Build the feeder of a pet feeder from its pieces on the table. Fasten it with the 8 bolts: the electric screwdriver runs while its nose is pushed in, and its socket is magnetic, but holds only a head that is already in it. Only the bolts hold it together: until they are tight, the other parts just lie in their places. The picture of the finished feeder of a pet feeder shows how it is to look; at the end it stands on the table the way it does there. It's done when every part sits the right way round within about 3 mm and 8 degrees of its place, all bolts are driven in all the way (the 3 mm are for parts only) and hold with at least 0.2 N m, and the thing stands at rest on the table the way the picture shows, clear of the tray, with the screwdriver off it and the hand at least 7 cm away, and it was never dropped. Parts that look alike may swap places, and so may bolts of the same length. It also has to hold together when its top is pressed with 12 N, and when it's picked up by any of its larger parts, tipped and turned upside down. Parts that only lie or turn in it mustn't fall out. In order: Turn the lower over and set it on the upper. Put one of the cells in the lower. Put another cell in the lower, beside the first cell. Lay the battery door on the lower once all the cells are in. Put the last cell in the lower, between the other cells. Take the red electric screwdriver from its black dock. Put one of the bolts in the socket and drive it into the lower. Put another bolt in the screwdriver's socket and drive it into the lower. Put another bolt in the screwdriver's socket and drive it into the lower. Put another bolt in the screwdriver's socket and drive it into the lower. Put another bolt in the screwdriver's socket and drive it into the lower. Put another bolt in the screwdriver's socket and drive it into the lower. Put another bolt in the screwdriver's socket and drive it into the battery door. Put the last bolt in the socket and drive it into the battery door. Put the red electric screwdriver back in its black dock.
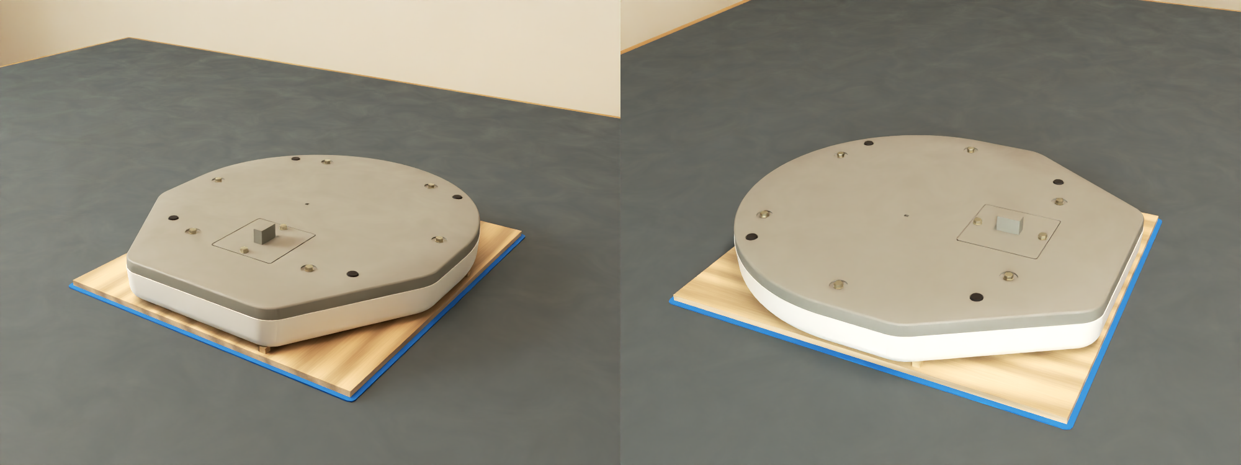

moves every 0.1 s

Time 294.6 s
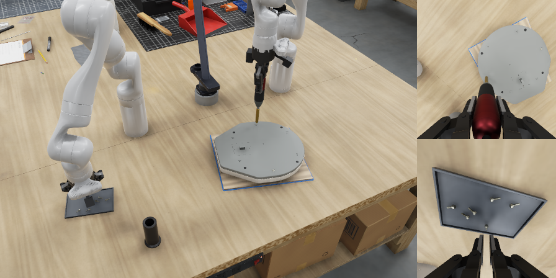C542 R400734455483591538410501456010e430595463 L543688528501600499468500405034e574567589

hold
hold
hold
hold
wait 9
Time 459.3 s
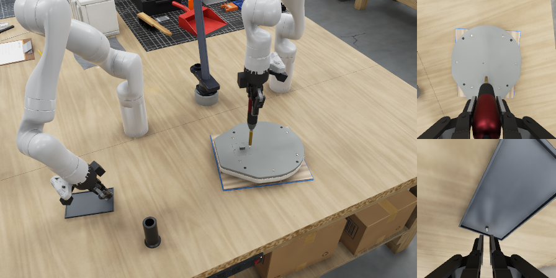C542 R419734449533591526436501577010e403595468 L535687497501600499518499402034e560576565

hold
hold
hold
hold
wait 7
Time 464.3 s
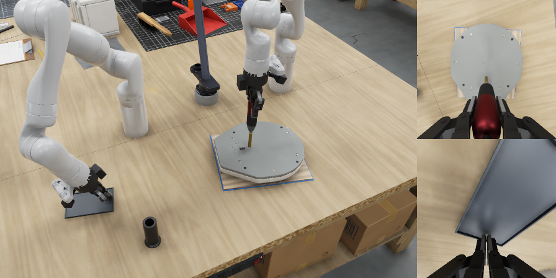C542 R419738450532591527436500577002e403597466 L534689497501600499518499402034e559576565

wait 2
L500500500
L500501500
L500502500
L500502500
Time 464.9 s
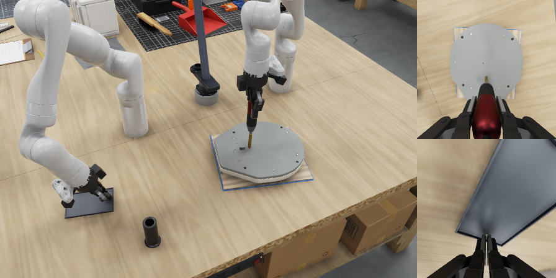C542 R419738450532591527436500577002e403597466 L534690497501600499518499402034e559577564

L500501500
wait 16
L499501501
hold
hold
hold
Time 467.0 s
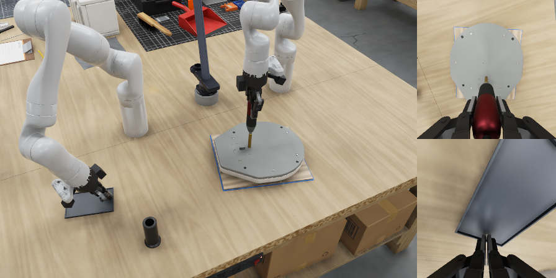C542 R419738450532591527436500577002e403597466 L534690497502600499518499402034e559577565

L500500500
hold
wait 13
R500497501 L500501500
R500491501 L500502500
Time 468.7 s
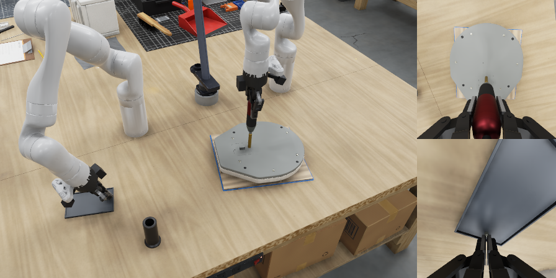C542 R419737450532590528436500577002e403597466 L534690497502600499518499402034e559577565

R503482500499498499500 L500503500
R507475501498493497500 L500505500
R512475503496489496500 L500505500
R515482503495485494500
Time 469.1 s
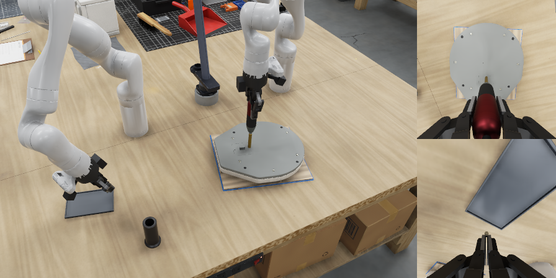C542 R422727451533590527428506569002e405591472 L534691497502600499518499402034e559577564

R517490505494483493500
R517494505494483493500 L501504500
R518496506493484493500e494497507
R519497506494484493500
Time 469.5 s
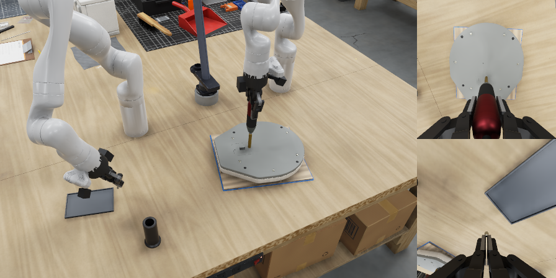C542 R430725453535590527414519548002e404588475 L534691497501600500518499402034e559577564

R518497506493483493500 L500504501
R519497505493483493500
R518497505493484493500
R518497506493484494500
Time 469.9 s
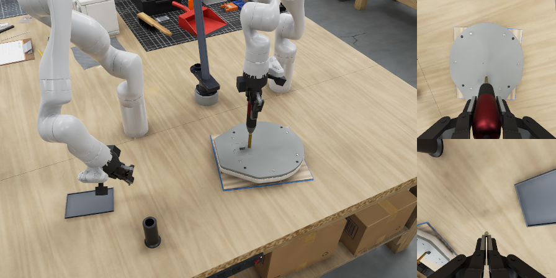C542 R438724455537589527408532523002e403588477 L534691497501600499518499402034e559577564

R517497505493483494500
R517496505493483493500
R517497505493484493500 L500504500
R518497504493484493500
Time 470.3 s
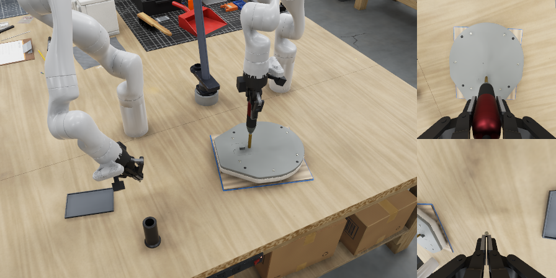C542 R445722457539588527409541496002e402587478 L534691497501600499518499402034e559577564

R518497504493483493500
R519498506492483493500 L500504500
R519498506492484493500
R519497505492484493500 L500504501
